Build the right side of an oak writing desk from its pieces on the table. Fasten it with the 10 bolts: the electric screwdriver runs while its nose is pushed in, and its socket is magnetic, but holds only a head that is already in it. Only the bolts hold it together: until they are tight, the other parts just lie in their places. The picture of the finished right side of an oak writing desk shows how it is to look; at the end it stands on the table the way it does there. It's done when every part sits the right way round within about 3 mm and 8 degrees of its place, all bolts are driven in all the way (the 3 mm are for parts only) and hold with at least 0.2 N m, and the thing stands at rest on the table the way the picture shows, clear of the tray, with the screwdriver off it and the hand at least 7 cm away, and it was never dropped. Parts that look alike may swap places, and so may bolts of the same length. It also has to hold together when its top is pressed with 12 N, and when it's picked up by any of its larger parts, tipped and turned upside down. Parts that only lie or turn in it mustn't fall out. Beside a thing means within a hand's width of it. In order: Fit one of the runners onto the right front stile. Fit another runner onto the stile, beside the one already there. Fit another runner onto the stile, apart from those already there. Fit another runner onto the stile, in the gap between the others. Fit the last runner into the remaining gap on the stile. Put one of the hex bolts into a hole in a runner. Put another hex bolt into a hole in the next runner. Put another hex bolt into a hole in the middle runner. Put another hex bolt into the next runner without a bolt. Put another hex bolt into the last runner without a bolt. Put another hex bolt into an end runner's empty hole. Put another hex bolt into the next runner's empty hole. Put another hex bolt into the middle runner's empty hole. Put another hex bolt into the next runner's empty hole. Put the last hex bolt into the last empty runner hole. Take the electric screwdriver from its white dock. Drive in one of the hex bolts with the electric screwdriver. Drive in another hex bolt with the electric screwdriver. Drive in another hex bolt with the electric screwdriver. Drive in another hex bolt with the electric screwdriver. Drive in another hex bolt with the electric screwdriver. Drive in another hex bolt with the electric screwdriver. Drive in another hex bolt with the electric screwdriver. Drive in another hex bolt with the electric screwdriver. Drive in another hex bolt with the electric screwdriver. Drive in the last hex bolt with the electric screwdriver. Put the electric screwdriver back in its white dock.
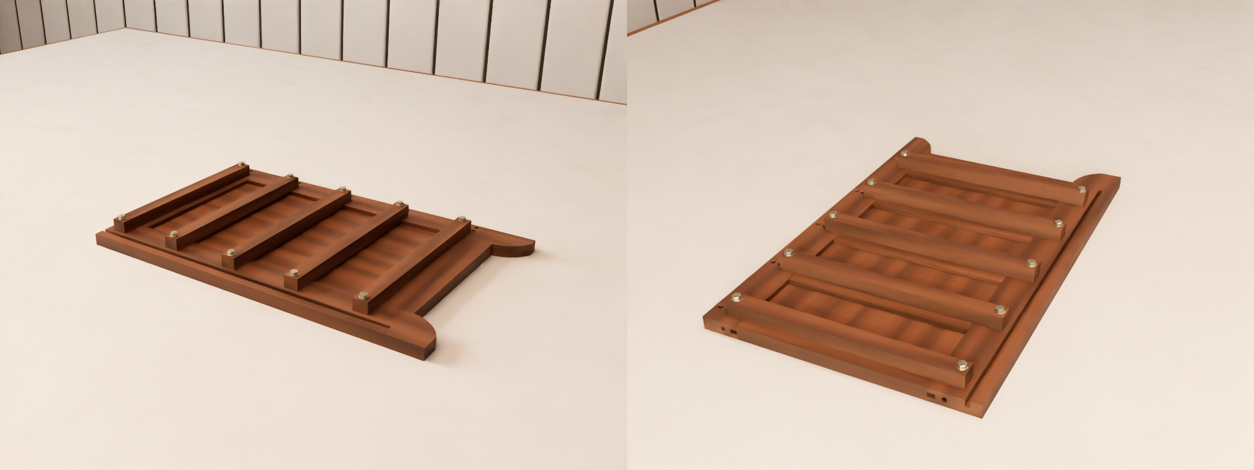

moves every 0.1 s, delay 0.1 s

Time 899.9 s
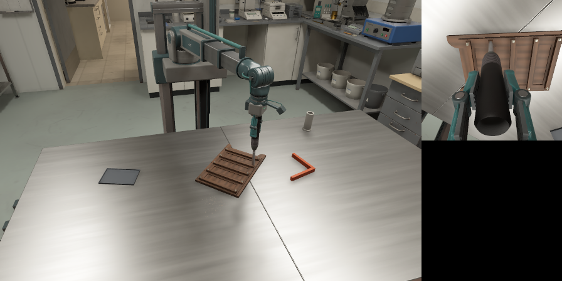C533 R545642486500600500451501413031e533586509

hold
hold
hold
R500504500
hold
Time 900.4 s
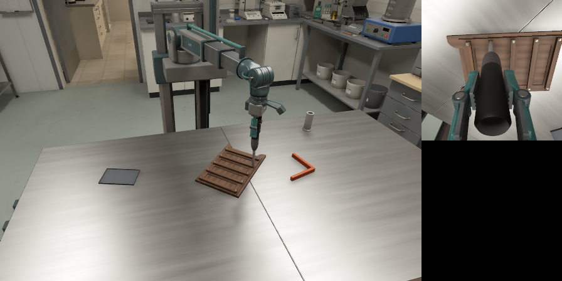C533 R545643486500600500451500413031e533586509

R500504501
hold
hold
hold
R501503500
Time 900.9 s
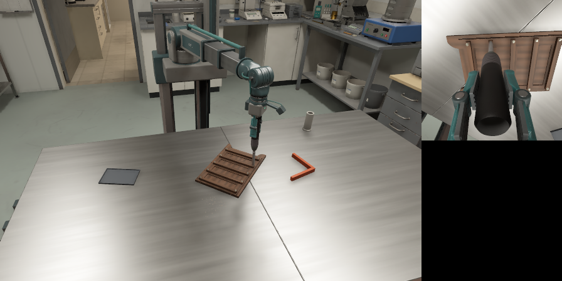C533 R545643486500600500451500413031e533586509

hold
R501503499
R501504499
hold
R500504500
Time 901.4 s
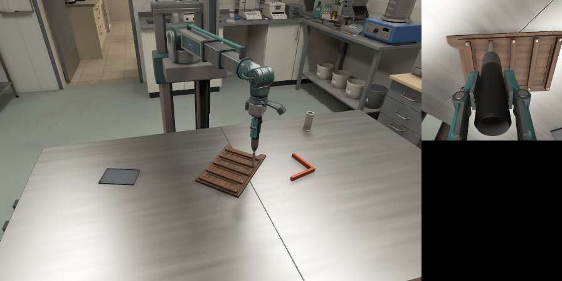C533 R545643486500600500451500413031e533586509

R500504500
hold
R499504499
hold
R499504499
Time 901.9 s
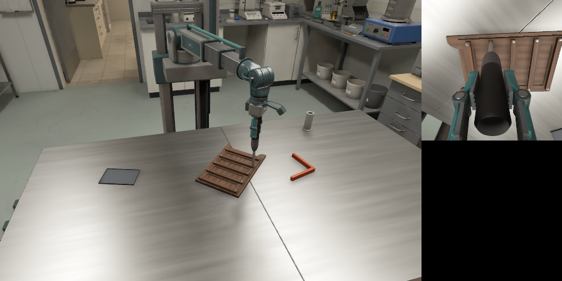C533 R545643486500600500451500413031e533586509

R500504500
hold
R501504500
hold
R500504500
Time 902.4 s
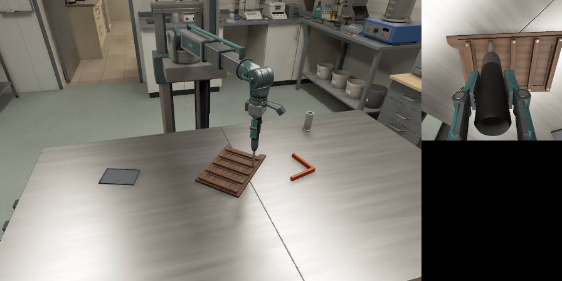C533 R545644486500600500451500413031e533587509

R500504500
hold
hold
hold
hold
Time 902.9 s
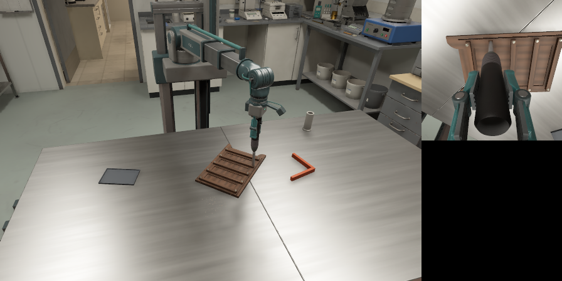C533 R545644486500600500451500413031e533587509

hold
hold
R500504500
hold
R500504499
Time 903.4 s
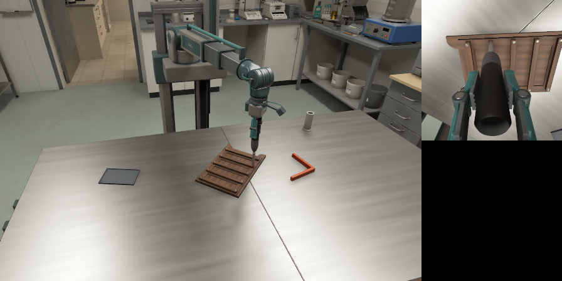C533 R545644486500600500451500413031e533587509

R500504499
hold
R501504500
hold
hold
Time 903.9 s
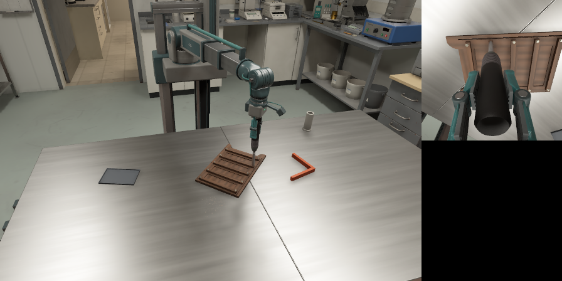C533 R545644486500600501451501413031e533587509

R500504500
hold
hold
R500505500
hold
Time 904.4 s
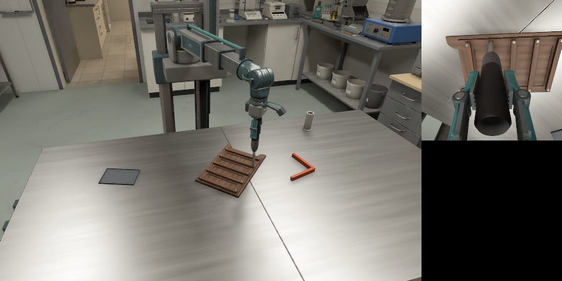C533 R545644486500600500451500413031e533587509

hold
hold
hold
R500504499
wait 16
R501503502499500501500
R502500505497500502500
R505498511494500504500
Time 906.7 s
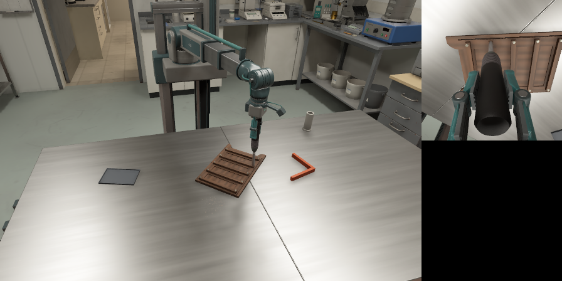C533 R545644486500600500451500413031e534587510

R508498517490500506500
R512501523486500508500
R515504528483500510500
R517507530481500511500
R518509531481500512500
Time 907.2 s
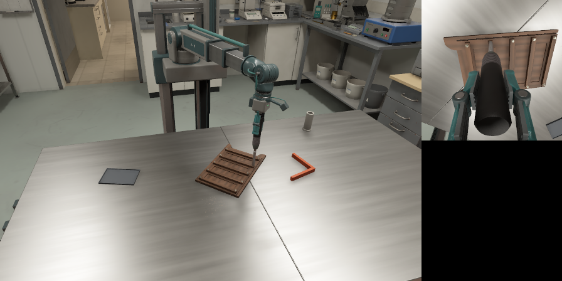C533 R549644494490598482452480415031e542588528

R517510528482500511500
R514510524485500509500
R510508518489500506500
R506503511494500503500
R503497504499500501500
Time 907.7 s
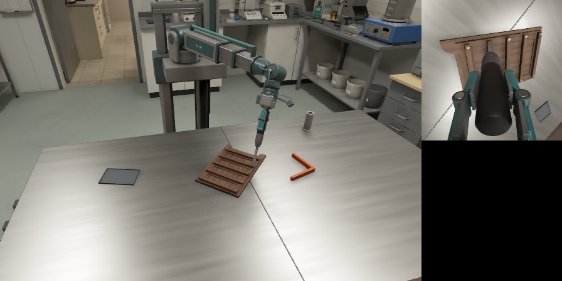C533 R555647504477589460456454423031e551595547

R501490500503500499500
R499484494507500497500
R496481489511500495500
R494480486515500493500
R494482485517500491500
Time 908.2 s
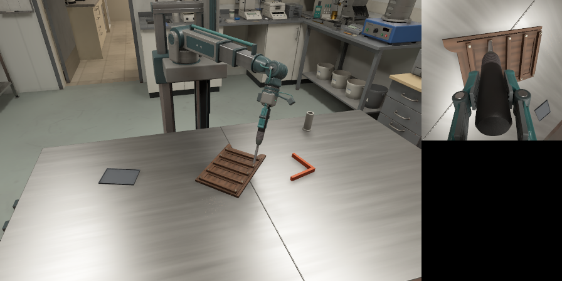C533 R555643502480592467455461420031e549589540

R494485486517500491500
R495488487517500491500
R495491490517500491500
R496495491517500492500
R497498494514500493500
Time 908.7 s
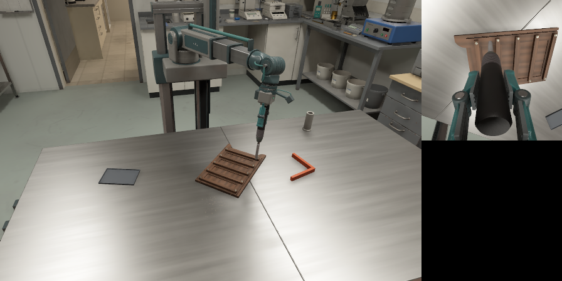C533 R553638497492599490451487414031e542582523

R499500497509500495500
R499501499
hold
hold
hold
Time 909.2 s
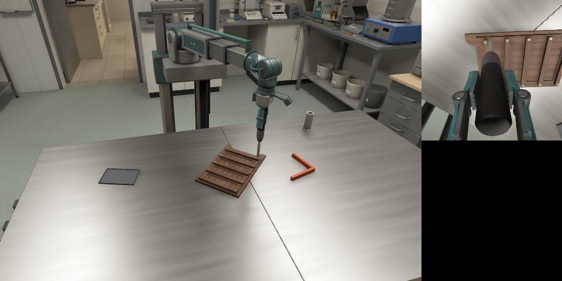C533 R552638496498600500451499413031e540582518

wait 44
R501499502
R502499505
R503499508
R503499510
R502501508
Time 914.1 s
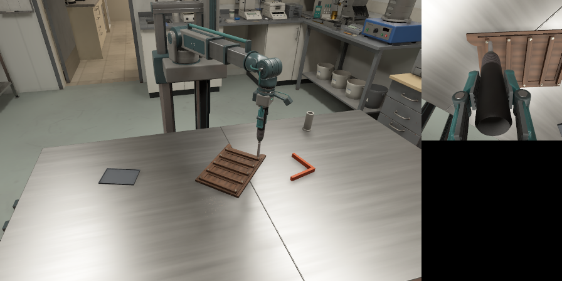C533 R553639498497600500451499413031e540582520

R502502505
R501504502
R500504501
R499503501
R499503501
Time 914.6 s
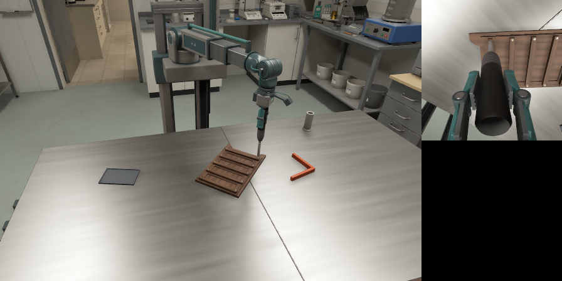C533 R553640499497600500451499413031e541584521

R500502500
R500502500
R500501500
hold
R500500500
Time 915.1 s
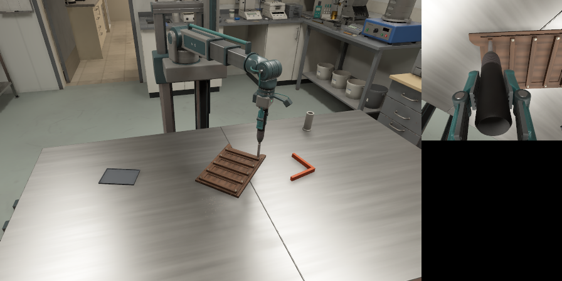C533 R553641499498600500451499413031e541584521

hold
R501500500
hold
R501500499
R501500499
hold
R501501500
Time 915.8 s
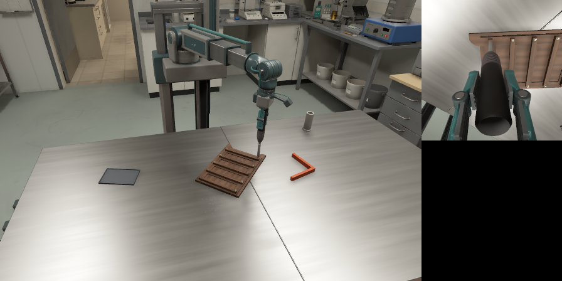C533 R553641499497600500451499413031e541584521

hold
R500502500
R500503499
R500504499
R501505499
R501505500
hold
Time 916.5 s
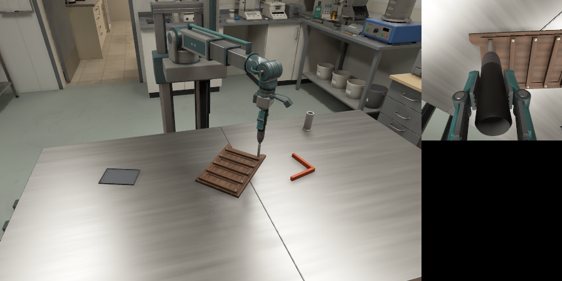C533 R553642499497600500451499413031e541585521

R500504500
hold
hold
hold
hold
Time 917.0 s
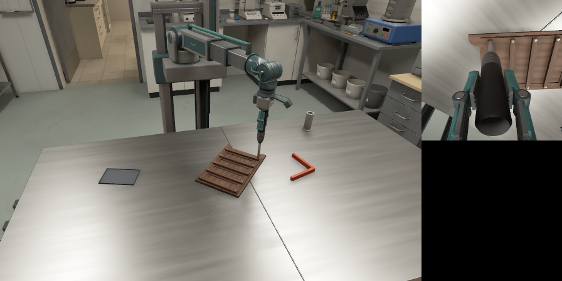C533 R553642499497600500451499413031e541585521

hold
hold
hold
hold
hold
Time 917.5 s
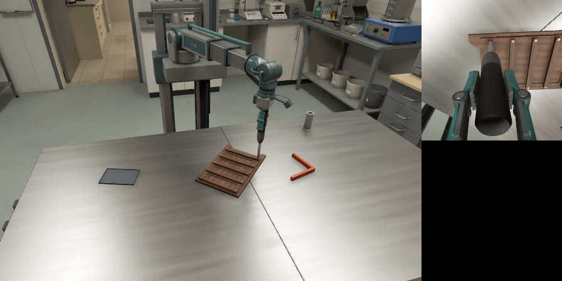C533 R553642499497600500451499413031e541586521

hold
hold
hold
R501503500
hold
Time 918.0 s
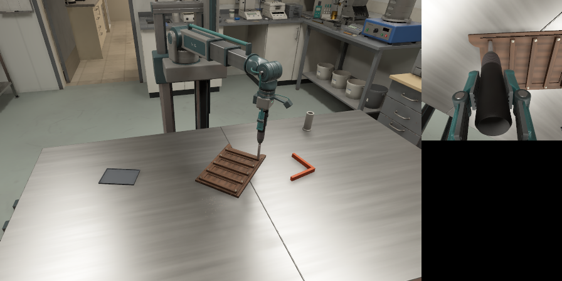C533 R553642499497600500451499413031e541586521

hold
R500503500
hold
hold
R500503500
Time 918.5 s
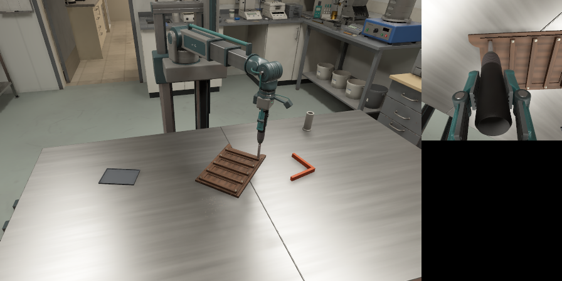C533 R554643499497600500451498413031e541586521

hold
R500503500
R500504500
hold
hold
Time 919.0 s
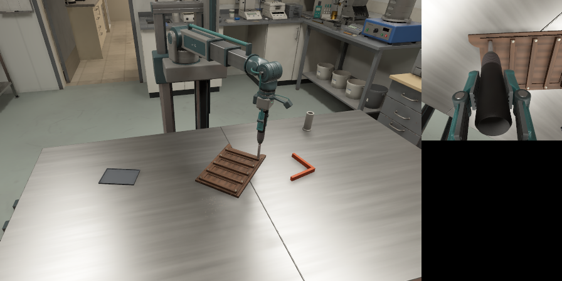C533 R554643499497600500451498413031e541586521

R500503501
R500504501
hold
hold
hold
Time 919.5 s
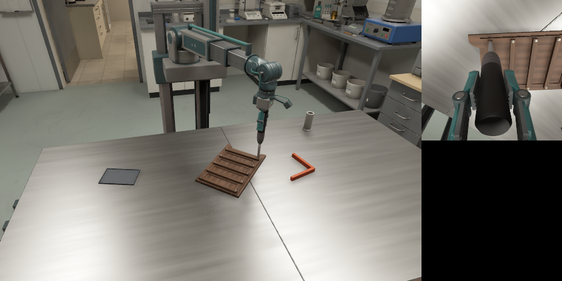C533 R553643499497600499451498413031e541586521

R500503500
hold
R499503500
hold
R499504500
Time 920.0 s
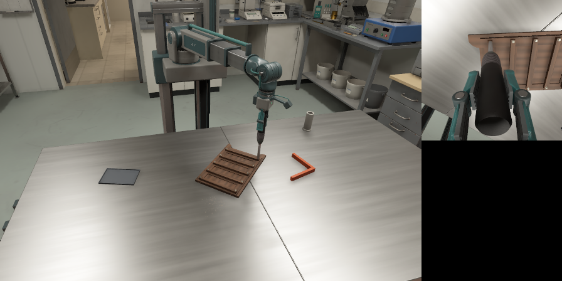C533 R553643499497600499451498413031e541586521

hold
hold
hold
hold
R500504500
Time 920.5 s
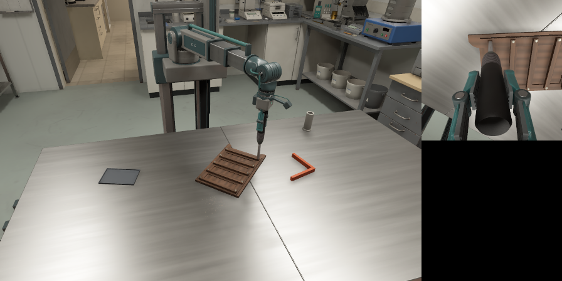C533 R553643499498600500451499413031e541587521

hold
hold
hold
hold
hold
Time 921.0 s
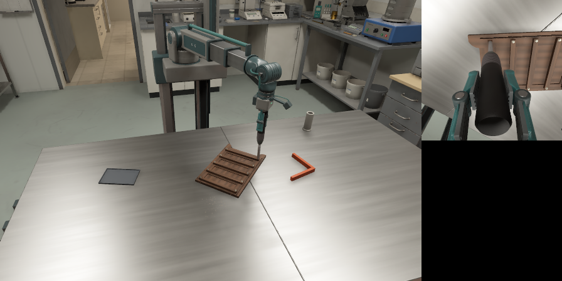C533 R553644499498600500451499413031e541587521

hold
hold
R500504500
hold
hold
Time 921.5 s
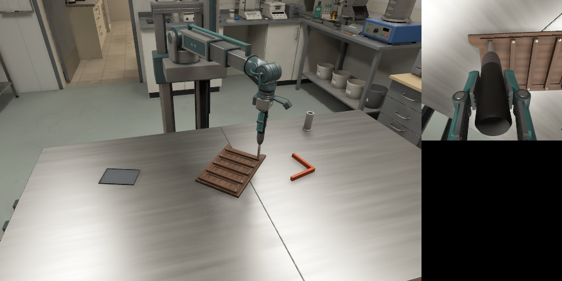C533 R553644499498600500451499413031e541587521

hold
hold
R500504500
hold
hold
hold
